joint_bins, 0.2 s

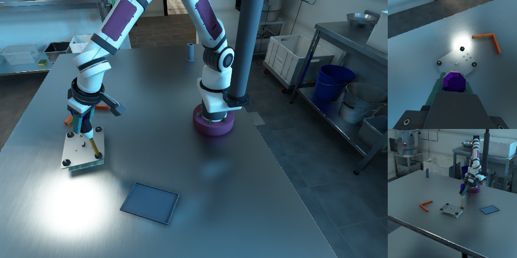R joints -30 27 104 -54 50 78, 443 131 176, 42 -27 -87, -54 -84 0, 32. Camera 218 646 588, -15 -72 -68, -98 20 0

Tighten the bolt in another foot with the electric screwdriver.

128 128 128 128 128 128 73
